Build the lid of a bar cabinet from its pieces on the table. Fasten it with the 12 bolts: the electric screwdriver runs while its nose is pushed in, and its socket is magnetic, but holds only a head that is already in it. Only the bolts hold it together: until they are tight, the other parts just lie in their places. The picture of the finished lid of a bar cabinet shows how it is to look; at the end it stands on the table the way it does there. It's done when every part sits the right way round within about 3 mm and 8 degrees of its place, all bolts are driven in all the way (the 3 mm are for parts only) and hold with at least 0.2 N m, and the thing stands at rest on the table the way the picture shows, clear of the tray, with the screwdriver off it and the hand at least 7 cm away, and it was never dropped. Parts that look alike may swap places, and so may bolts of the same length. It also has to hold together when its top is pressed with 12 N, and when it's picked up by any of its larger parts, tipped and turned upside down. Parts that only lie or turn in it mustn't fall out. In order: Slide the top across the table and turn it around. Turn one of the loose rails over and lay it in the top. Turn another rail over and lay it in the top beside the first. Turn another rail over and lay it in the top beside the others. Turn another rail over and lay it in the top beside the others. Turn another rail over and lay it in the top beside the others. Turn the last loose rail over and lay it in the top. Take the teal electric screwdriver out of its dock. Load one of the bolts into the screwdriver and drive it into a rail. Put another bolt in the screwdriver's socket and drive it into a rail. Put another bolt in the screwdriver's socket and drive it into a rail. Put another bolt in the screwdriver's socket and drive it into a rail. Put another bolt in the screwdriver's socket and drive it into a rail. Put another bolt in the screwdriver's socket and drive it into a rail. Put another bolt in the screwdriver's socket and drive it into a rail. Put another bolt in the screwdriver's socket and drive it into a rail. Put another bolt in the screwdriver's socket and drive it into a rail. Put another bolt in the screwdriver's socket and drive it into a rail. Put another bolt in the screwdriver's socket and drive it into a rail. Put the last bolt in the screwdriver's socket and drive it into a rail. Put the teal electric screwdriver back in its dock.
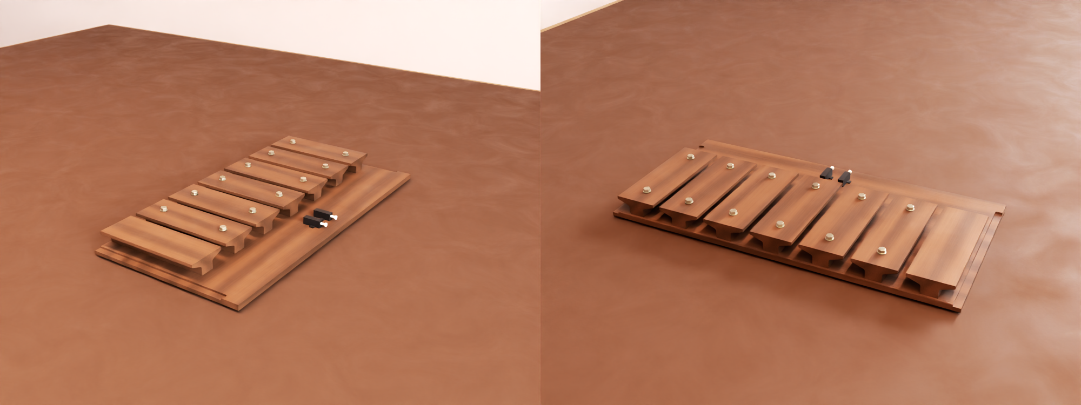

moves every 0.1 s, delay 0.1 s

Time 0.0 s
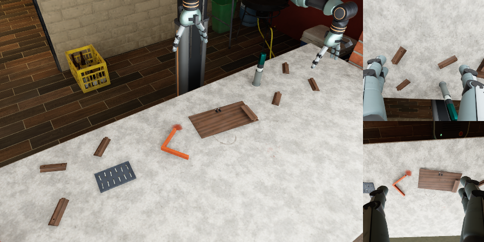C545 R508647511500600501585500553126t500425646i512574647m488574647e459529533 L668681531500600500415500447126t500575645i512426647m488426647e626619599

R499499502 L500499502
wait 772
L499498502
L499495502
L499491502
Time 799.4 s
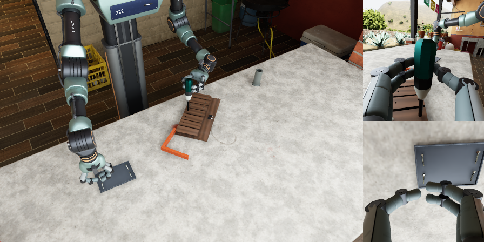C545 R421728398503600502589496546007t500487629i512512630m488511631e397653472 L508701506454498411411499546027t500523645i512479646m488479646e495676621

R503501503t500497500i500503500m500503500
R506504506t500490501i500509500m500509500
R509507508t500485501i500516500m500515500
R512510511500500499500t500481506i500520508m500520508
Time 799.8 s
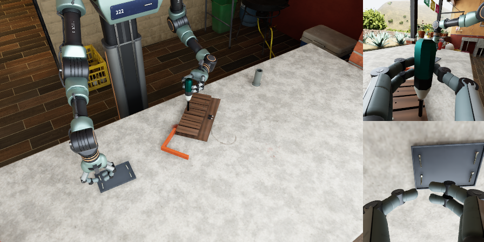C545 R423730400503600502589496545027t500477630i512521631m488521631e398654473 L508701506454498411411499546027t500523645i512479646m488479646e495676621

R514512512t500484509
R512513510t500490507i500509507m500510507
R508512507i500505503m500506503
R504508504i500503502
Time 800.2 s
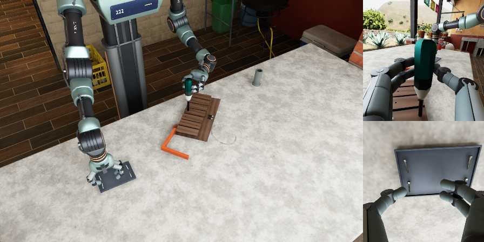C545 R428736404504600502589495546059t500461638i512537639m488537639e401656475 L508701506454498411411499546027t500523645i512479646m488479646e495676621

R501505501m500502501
R501504500500500499500
R501504501500501499500
R502503500500505500500t500499500
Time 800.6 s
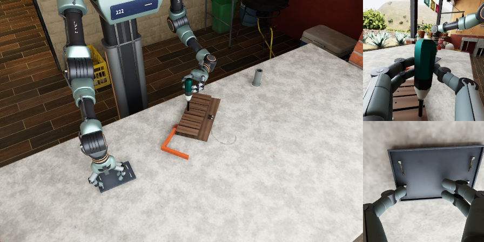C545 R428738404505600502589495545061t500461638i512539640m488539640e402655475 L508701506454498411411499546027t500523645i512479646m488479646e495676621

R505502500500510500500
R507502500500512500500t500499501
R507502501500513500500
R507502501501513500500
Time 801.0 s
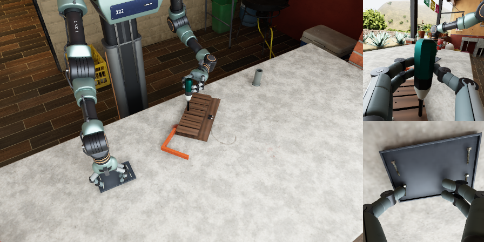C545 R430738403504600502594495533063t500459638i512539640m488539640e403654474 L508701506454498411411499546027t500523645i512479646m488479646e495676621

R507501499500513499500t500501501
R506498497500511499500
R503494497500508499500t500502499i500497496m500500496 Li500522492
R501493498t500505493i500495493m500497493
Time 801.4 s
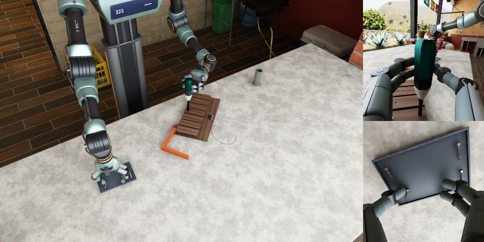C545 R432737403505600501598495517061t500460639i512538639m488537639e404654474 L509701506454497411411499546027t500523645i512479646m488479646e495676621

R499493501500502500500t500508491i500492491m500493491
R498490501499509501500t500510492i500489494m500489494
R496487499498520502500t500508496i500489497m500489497
R492488498497532502500i500490499m500489499
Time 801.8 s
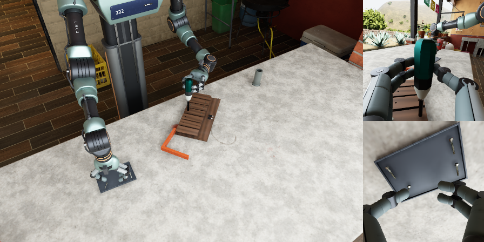C545 R431734403504600499600496503039t500471630i512527631m488527631e402656476 L508701506454498411411499546027t500523645i512479647m488479646e495676621

R490491497496541502500t500503500i500487500m500488500
R488494496495546502500t500503500i500488500m500488500
R488494495494546501500t500506500i500490500m500493500
R487496496494541501500t500513500m500495499
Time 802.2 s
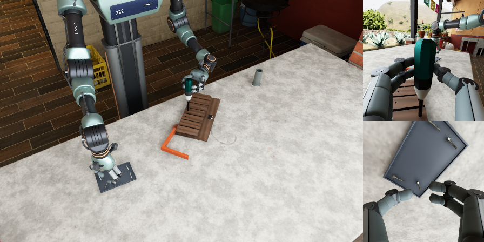C545 R426731400499600492583497445022t500475629i512514631m488514631e399659479 L508701506454498411411499546027t500523645i512479647m488479646e495676621

R488497496494534500500m500497500
R491498497496524500500t500504500m500499500
R494498498497514500500t500500498i500496498m500495499
R498498499499506500500t500505495i500492496m500492496
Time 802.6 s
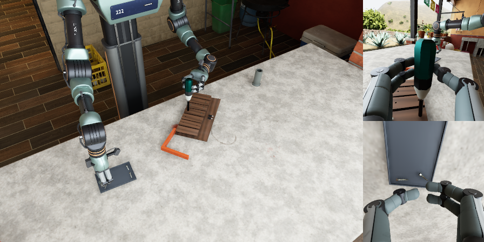C545 R422730399494599487558492419011t500484629i512511631m488512630e397661480 L508701506454498411411499546027t500523645i512479647m488479646e495676621

Rt500510493i500490494m500489494
Rt500508495i500493496m500493496
Rt500500504i500506503m500505503
hold
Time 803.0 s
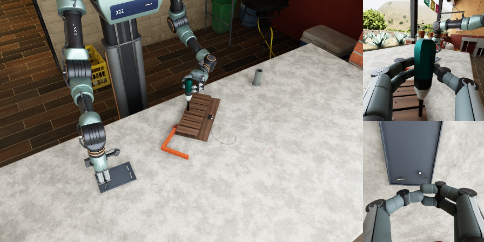C545 R422730399494599487557493418000t500492623i512503626m488503626e397661480 L508701506454498411411499546027t500523645i512479647m488479646e495676621

hold
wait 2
Lm500520493
hold
hold
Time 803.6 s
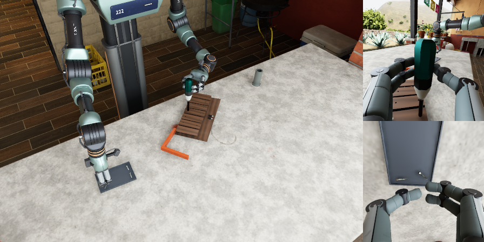C545 R422730399494599487557493418006t500488629i512511630m488510630e397661480 L508701506454498411411499546027t500523645i512479647m488478646e495676621

Lm500521492
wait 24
Rt500497500i500502500m500503500
R499500502500501500500t500489501i500510500m500511500
R499502504502503499500t500498500i500503500m500503500
